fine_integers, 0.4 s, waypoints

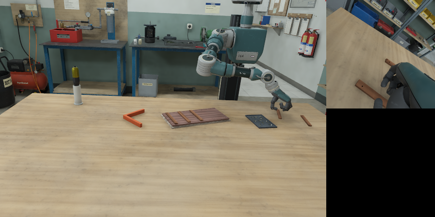R 445 133 15, 0 2 -100, 26 96 2, 14, tips 18 26 106, 18 67 108, 6 44 74, -10 40 66, -22 40 59. Base. Camera 1691 -547 527, -92 3 -38, 1 100 4
44517,13300,1504,4152,31138,346,1386,1765,2648,10640,1762,6696,10765,640,4372,7439,-983,4038,6611,-2158,3961,5909,0,0,0

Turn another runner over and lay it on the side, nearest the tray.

45465,12662,1035,4991,30923,178,1410,1768,2685,10655,1760,6705,10770,640,4376,7452,-987,4056,6607,-2134,3966,5895,-1,-47,-3
